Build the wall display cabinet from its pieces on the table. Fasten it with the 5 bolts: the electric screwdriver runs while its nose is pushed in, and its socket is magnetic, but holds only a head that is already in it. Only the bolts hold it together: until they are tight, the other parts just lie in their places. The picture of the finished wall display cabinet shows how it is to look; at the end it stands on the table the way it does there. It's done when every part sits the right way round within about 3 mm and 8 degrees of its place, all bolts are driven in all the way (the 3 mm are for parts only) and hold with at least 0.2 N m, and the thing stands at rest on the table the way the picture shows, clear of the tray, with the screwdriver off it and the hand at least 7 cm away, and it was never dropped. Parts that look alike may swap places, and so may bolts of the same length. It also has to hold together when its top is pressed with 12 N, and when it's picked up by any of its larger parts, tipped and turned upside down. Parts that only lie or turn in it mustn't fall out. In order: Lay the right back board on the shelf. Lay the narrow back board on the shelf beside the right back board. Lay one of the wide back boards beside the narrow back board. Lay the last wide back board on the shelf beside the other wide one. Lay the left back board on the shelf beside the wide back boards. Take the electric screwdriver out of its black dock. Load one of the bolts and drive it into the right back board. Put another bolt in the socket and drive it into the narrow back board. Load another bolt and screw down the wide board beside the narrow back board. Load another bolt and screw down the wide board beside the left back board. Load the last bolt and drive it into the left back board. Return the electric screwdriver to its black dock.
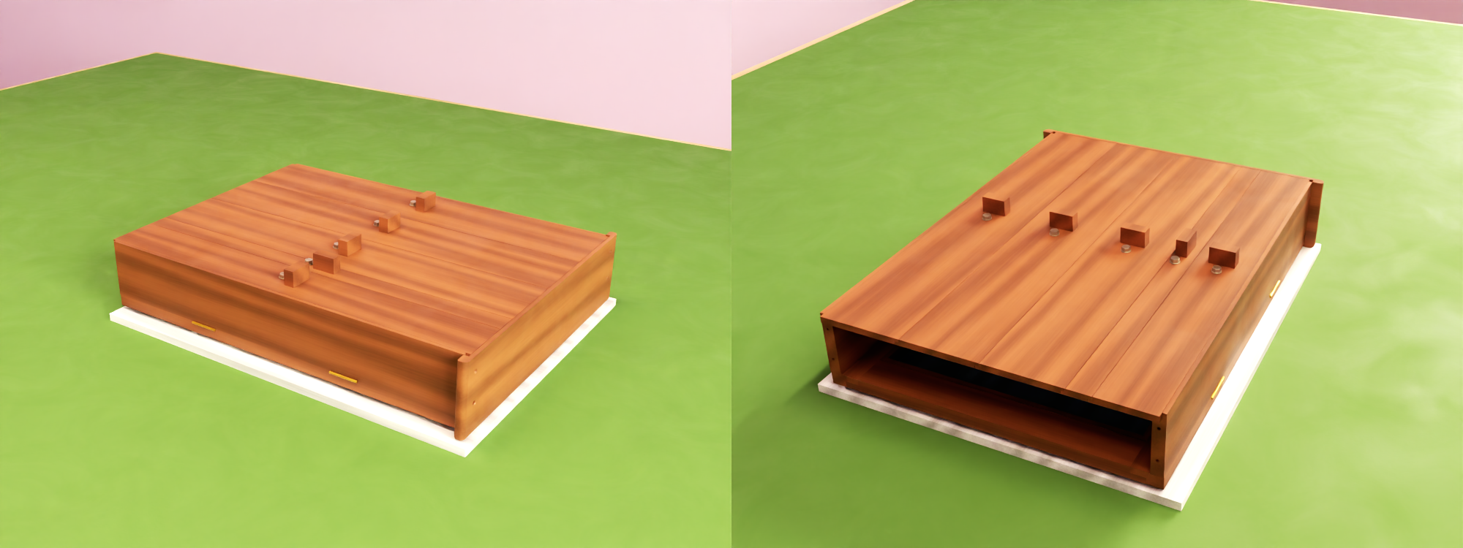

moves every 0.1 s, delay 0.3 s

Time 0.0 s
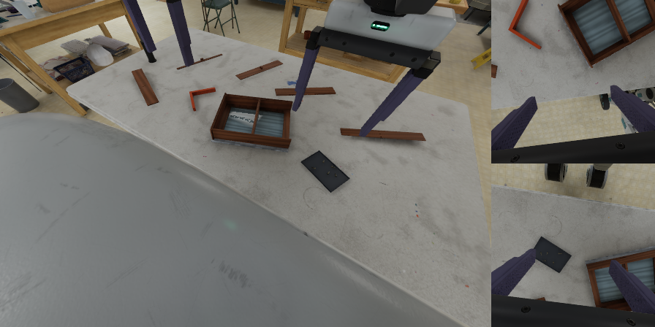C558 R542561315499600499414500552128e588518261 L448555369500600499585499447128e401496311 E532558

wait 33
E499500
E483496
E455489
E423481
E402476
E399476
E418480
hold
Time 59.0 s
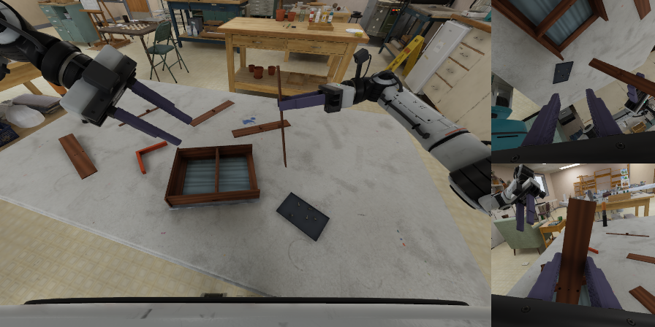C550 R522565359401514501505533594040e603559287 L466560322577564501533459585038e372537264 E500550

R474486463493498523500 L519497504516510490500
R478489468494498520500 L515498503513507492500
R484492476496498515500 L511499501510505494500
R489495484498498511500 L508500500507503495500
R493497490498499507500 L505500500504502497500
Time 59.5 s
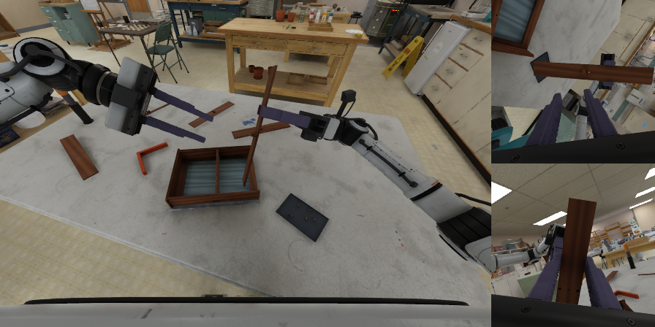C550 R507558339405470501487544589040e605579273 L478561324588547500538429559038e374545267 E500550

L502500501
hold
R500500500 L500501500500500500500
hold
hold
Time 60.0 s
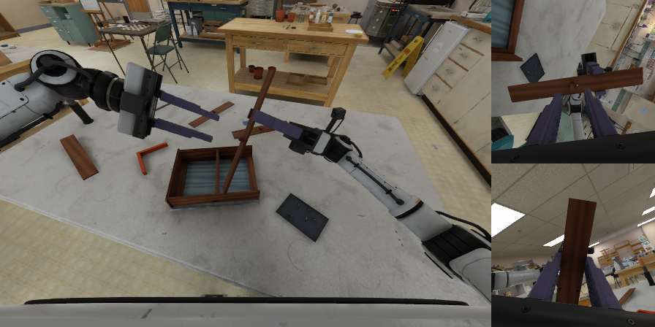C550 R503556333410457501479545587040e601588268 L481561325591541500536421550038e375548268 E500550

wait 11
L502501500500500500492
L506503499
L513507499500501500485
L521511500
L524512501
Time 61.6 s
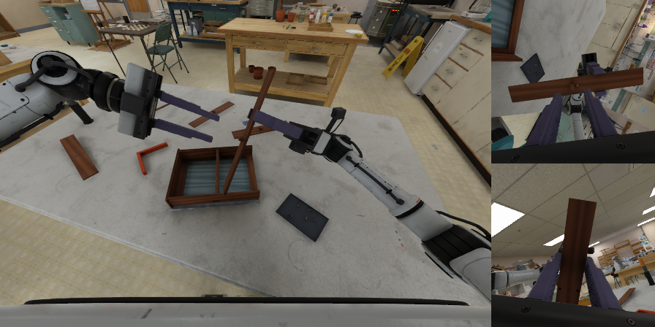C550 R503556333410457501479545587040e601588268 L481561325591541500536421550038e375548268 E500550

L522510500
L517508500
L513506499
L510505499
L507503500
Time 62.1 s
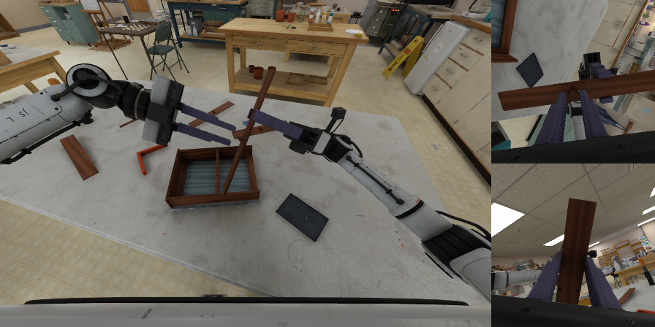C550 R503556333410457501479545587040e601588268 L491566325591541499536421550023e379551273 E500550

L504502500
hold
hold
L500500500500500500477
hold
